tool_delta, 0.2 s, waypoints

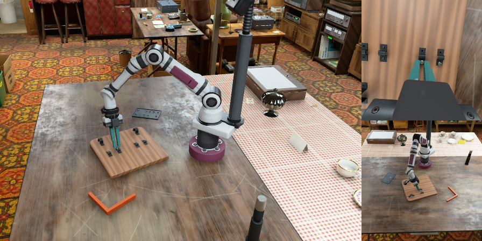R -268 888 1215, 12 96 -25, -85 -3 -52, 8. Camera 932, 2 52 85, 100 -3 0

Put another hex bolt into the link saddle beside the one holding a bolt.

R499500503500500500492
